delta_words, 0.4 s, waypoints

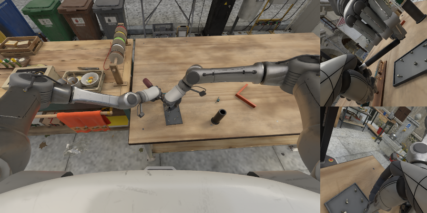R 60 612 359, -4 100 -3, -89 -5 -45, 0, tips 19 45 123, 20 57 123, 7 49 67, -11 47 60. L -5 646 463, 25 87 41, -81 43 -41, 0, tips 23 -67 114, 22 -45 68, 6 -43 69, -11 -40 64. Base. Head 0 58. Camera 683, 0 85 53, 100 0 0

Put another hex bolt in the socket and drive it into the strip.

R left 3 up 1 tipaway 0t499507497i501494497m500500500r500500500 L up 1 near 1 tipaway 0t501497498i499499497m500492496r499493492 B500500500
